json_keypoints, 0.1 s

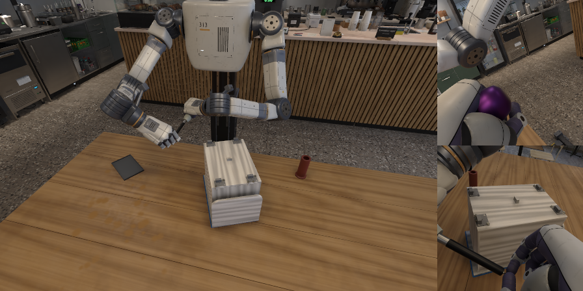R 519 -77 232, -42 12 -90, 28 96 0, 0, tips 19 41 106, 19 53 108, 7 45 63, -10 43 56, -22 41 51. L 330 -45 236, -44 -23 -87, 24 90 -36, 0, tips 36 -65 102, 20 -36 71, 6 -35 70, -9 -32 63, -22 -31 61. Base. Camera 1103 223 712, -77 -16 -62, -21 98 0
{"right": {"points": [569.5, -91.8, 340.3, 516.5, -87.1, 232.3, 522.1, -67.9, 232.3], "thumb": [19.3, 40.6, 106.1], "index": [19.2, 53.4, 107.6], "middle": [6.7, 44.5, 63.3], "ring": [-10.0, 42.5, 56.4], "little": [-22.0, 41.4, 51.4]}, "left": {"points": [382.2, -17.7, 340.4, 332.3, -35.8, 232.3, 327.4, -53.9, 239.4], "thumb": [36.4, -65.2, 101.8], "index": [19.8, -35.6, 71.0], "middle": [5.6, -34.6, 69.9], "ring": [-9.2, -32.1, 63.4], "little": [-21.7, -30.9, 60.7]}, "base": [0.0, 0.0, 0.000]}

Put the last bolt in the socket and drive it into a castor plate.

{"right": {"points": [573.2, -93.6, 339.3, 520.3, -88.8, 231.3, 525.8, -69.6, 231.3], "thumb": [19.3, 43.7, 105.2], "index": [20.0, 50.4, 105.7], "middle": [6.7, 44.1, 64.7], "ring": [-10.0, 42.1, 57.8], "little": [-21.5, 41.3, 52.2]}, "left": {"points": [380.9, -17.7, 341.7, 331.8, -35.8, 233.3, 326.9, -53.8, 240.4], "thumb": [34.0, -70.9, 98.5], "index": [21.5, -42.3, 53.3], "middle": [7.4, -44.7, 56.0], "ring": [-10.4, -42.1, 55.4], "little": [-22.5, -40.9, 48.7]}}
